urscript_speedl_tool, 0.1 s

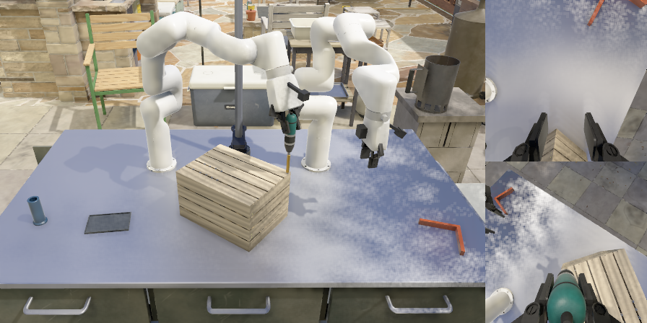R 150 602 1175, 24 91 -35, -82 0 -58, 34. L 419 727 1183, 0 100 0, 18 0 -98, 50. Camera 976, 0 53 85, 100 0 0

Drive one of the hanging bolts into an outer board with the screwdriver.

speedl(in_tool([-0.008, 0.001, 0.030, 0.00, 0.00, 0.00]), a=5) # right
rq_move(255) # right
speedl(in_tool([0.000, 0.000, 0.000, 0.00, 0.00, 0.00]), a=5) # left
rq_move(111) # left
